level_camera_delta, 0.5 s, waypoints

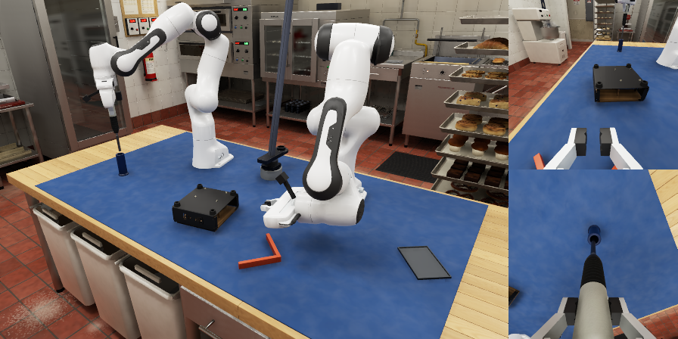R -647 404 1604, 2 100 0, -28 0 96, 30. L 24 554 977, -88 17 45, 46 0 89, 13. Camera 717, -1 40 91, 100 3 0

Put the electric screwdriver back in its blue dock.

R497576503500502500470 L500500500500500500500
